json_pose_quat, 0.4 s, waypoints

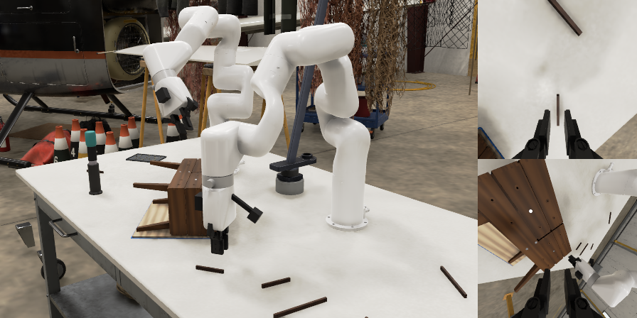R 401 -29 290, 0 62 -78, -42 71 57, 20. L 535 357 83, 0 0 -100, 83 55 0, 20. Camera 1191 1366 635, -56 -78 -27, -81 58 -2
{"right": {"position": [0.401, -0.029, 0.290], "rotation": [0.070, -0.206, 0.921, 0.323], "gripper": 0.020}, "left": {"position": [0.535, 0.357, 0.083], "rotation": [0.002, 0.473, 0.881, 0.000], "gripper": 0.020}}

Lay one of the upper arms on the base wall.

{"right": {"position": [0.404, -0.013, 0.286], "rotation": [0.001, 0.001, 0.923, 0.385]}, "left": {"rotation": [0.002, 0.474, 0.880, 0.001]}}
